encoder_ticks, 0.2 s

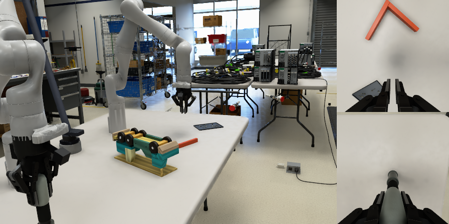R joints -40 30 -8 92 4 58 31, 451 -600 175, 0 0 -100, 0 -100 0, 35. L joints 24 28 33 108 -7 52 93, 446 372 149, -9 15 -98, -99 -15 7, 10. Camera 990 -1062 509, -39 89 -24, 92 39 -4
1593,2392,1961,3096,2099,2707,2402,35,2319,2363,2426,3276,1965,2645,3105,10

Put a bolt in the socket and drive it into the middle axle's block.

1594,2392,1961,3096,2100,2708,2401,25,2256,2403,2442,3237,1959,2642,3123,10
